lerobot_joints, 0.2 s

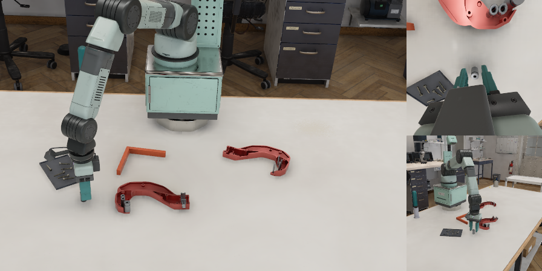R joints 27 62 -2 88 3 30 -135, 468 -285 32, 0 0 -100, 97 23 0, 34. Camera 1730 -38 1091, -83 6 -56, 4 100 5
{"j1.pos": 27.2, "j2.pos": 62.0, "j3.pos": -2.0, "j4.pos": 88.2, "j5.pos": 3.4, "j6.pos": 29.9, "j7.pos": -134.8, "grip.pos": 36}

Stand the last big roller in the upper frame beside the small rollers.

{"j1.pos": 27.2, "j2.pos": 62.0, "j3.pos": -2.0, "j4.pos": 88.2, "j5.pos": 3.4, "j6.pos": 29.9, "j7.pos": -134.8, "grip.pos": 34}
